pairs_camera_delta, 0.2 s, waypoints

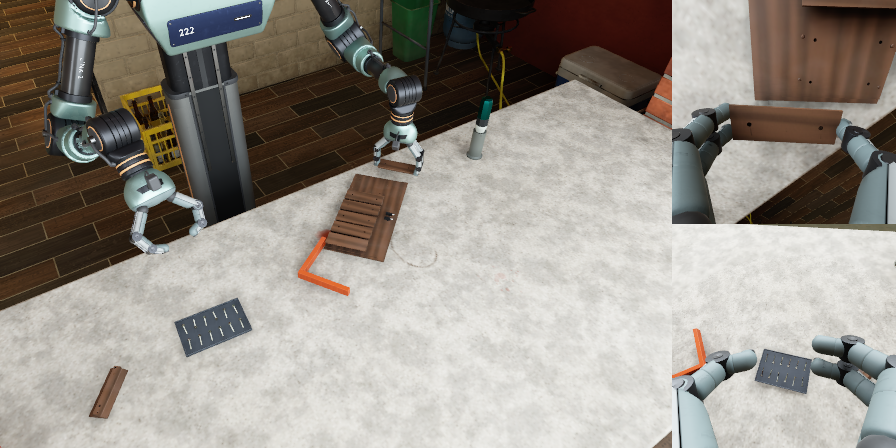R -287 38 957, 48 87 13, -73 48 -48, 47, tips 0 -33 130, 12 32 131, -12 32 131. L 173 -167 1458, 1 71 70, -95 -21 22, 98, tips 0 59 146, 12 -56 147, -12 -56 147. Base. Camera 964, 0 -71 -70

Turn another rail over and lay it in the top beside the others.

R: position x=+0 y=+0 z=+0 rotation rx=+0.0 ry=+0.0 rz=-0.1 index index_x=+0 index_y=+0 index_z=+0 middle middle_x=+0 middle_y=+1 middle_z=+0 | L: position x=-40 y=+17 z=-23 rotation rx=+0.0 ry=-0.6 rz=-0.5 grip=-15 thumb thumb_x=+0 thumb_y=-12 thumb_z=+1 index index_x=+0 index_y=+9 index_z=+1 middle middle_x=+0 middle_y=+9 middle_z=+1 | base forward=+0 left=+0 turn_left=+0.0
